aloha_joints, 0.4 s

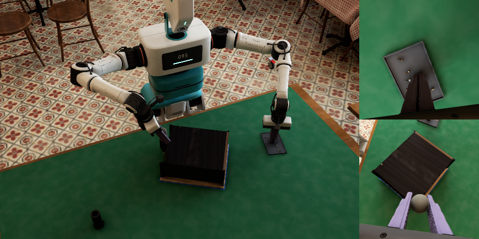R joints 123 52 -116 90 -50 78 121, 485 -216 1045, -1 41 -91, 100 1 0, 33. L joints 87 54 -110 86 -90 69 4, 484 356 775, -3 2 -100, -47 -88 0, 2. Torso joints 340. Base. Camera 1446 -502 2160, -66 24 -71, 36 93 -2
[1.520, 0.947, -1.919, 1.500, -1.572, 1.213, 0.067, 0.01, 2.142, 0.903, -2.020, 1.572, -0.866, 1.360, 2.117, 0.26, 0.340, 0.000, 0.000, 0.000]

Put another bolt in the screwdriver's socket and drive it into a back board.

[1.545, 0.960, -1.909, 1.522, -1.562, 1.247, 0.066, 0.00, 2.141, 0.902, -2.022, 1.573, -0.869, 1.361, 2.119, 0.01, 0.340, 0.000, 0.000, 0.000]
